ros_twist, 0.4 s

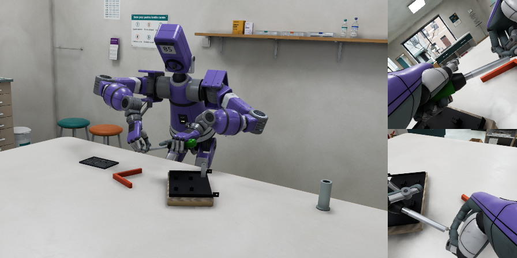R 614 63 858, -20 51 -83, 97 0 -24, 0, tips 18 41 106, 19 54 107, 7 44 65, -10 42 58. L 649 198 857, 40 -11 -91, -86 29 -42, 0, tips 62 -97 79, 21 -32 74, 5 -28 62, -10 -26 59. Base. Camera 2004 725 1324, -92 -31 -23, -33 94 4

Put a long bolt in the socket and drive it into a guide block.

right_twist: {linear: {x: 0.002, y: 0.023, z: 0.007}, angular: {x: 0.00, y: -0.01, z: 0.01}}
right_gripper: {position: 0.000}
right_thumb: {thumb_x: 0.000, thumb_y: 0.000, thumb_z: 0.000}
right_index: {index_x: 0.000, index_y: 0.000, index_z: 0.000}
right_middle: {middle_x: 0.000, middle_y: 0.003, middle_z: -0.002}
right_ring: {ring_x: 0.000, ring_y: 0.002, ring_z: -0.003}
left_twist: {linear: {x: 0.000, y: 0.000, z: 0.000}, angular: {x: 0.00, y: 0.00, z: 0.00}}
left_gripper: {position: 0.000}
left_thumb: {thumb_x: 0.000, thumb_y: 0.000, thumb_z: 0.000}
left_index: {index_x: 0.000, index_y: 0.000, index_z: 0.000}
left_middle: {middle_x: 0.000, middle_y: 0.000, middle_z: 0.000}
left_ring: {ring_x: 0.000, ring_y: 0.000, ring_z: 0.000}
cmd_vel: {linear: {x: 0.000, y: 0.000}, angular: {z: 0.000}}
